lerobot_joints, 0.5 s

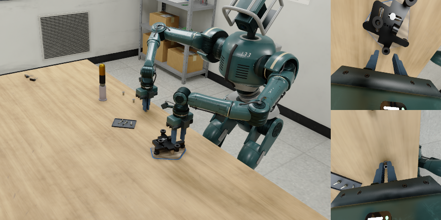R joints 99 70 -126 114 -99 63 -44, 376 -338 22, 0 0 -100, -100 0 0, 10. L joints 76 22 -80 83 -103 92 -30, 506 77 97, 0 0 -100, -100 -1 0, 39. Torso joints 346. Base. Camera 1401 1041 948, -57 -67 -48, -78 62 6
{"right_j1.pos": 98.6, "right_j2.pos": 69.6, "right_j3.pos": -126.0, "right_j4.pos": 113.8, "right_j5.pos": -99.3, "right_j6.pos": 63.3, "right_j7.pos": -44.4, "right_grip.pos": 9, "left_j1.pos": 76.4, "left_j2.pos": 22.0, "left_j3.pos": -80.4, "left_j4.pos": 83.0, "left_j5.pos": -102.8, "left_j6.pos": 92.4, "left_j7.pos": -30.0, "left_grip.pos": 35, "t1.pos": 346.3, "forward.pos": 0.0, "left.pos": 0.0, "turn_left.pos": 0.0}

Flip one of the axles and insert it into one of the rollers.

{"right_j1.pos": 99.1, "right_j2.pos": 74.7, "right_j3.pos": -121.7, "right_j4.pos": 113.2, "right_j5.pos": -89.9, "right_j6.pos": 62.9, "right_j7.pos": -53.7, "right_grip.pos": 6, "left_j1.pos": 74.3, "left_j2.pos": 26.8, "left_j3.pos": -76.3, "left_j4.pos": 87.4, "left_j5.pos": -99.7, "left_j6.pos": 88.2, "left_j7.pos": -31.2, "left_grip.pos": 39, "t1.pos": 342.5, "forward.pos": -0.1, "left.pos": -0.1, "turn_left.pos": 0.0}
